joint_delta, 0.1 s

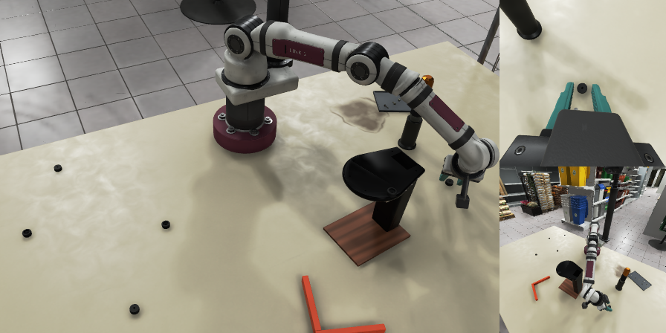R joints -30 76 42 8 90 -145, 385 376 24, -41 40 -82, 71 71 0, 30. Camera 937 -445 871, -65 32 -69, 42 91 2

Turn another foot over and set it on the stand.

R499503505506489500499
